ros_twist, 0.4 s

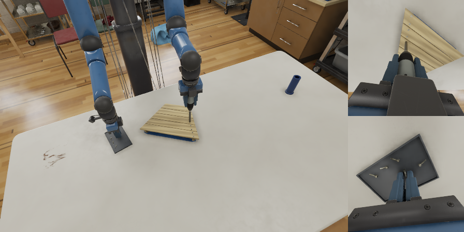R 441 -252 17, 0 0 -100, -99 17 0, 8. L 540 111 186, 0 0 -100, -22 -98 0, 33. Base. Camera 1102 -160 832, -61 20 -76, 38 92 -6

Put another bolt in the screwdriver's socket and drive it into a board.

right_twist: {linear: {x: 0.001, y: -0.001, z: -0.008}, angular: {x: 0.00, y: 0.00, z: 0.00}}
right_gripper: {position: 0.000}
left_twist: {linear: {x: 0.000, y: 0.000, z: 0.000}, angular: {x: 0.00, y: 0.00, z: 0.00}}
left_gripper: {position: 0.000}
cmd_vel: {linear: {x: 0.000, y: 0.000}, angular: {z: 0.000}}
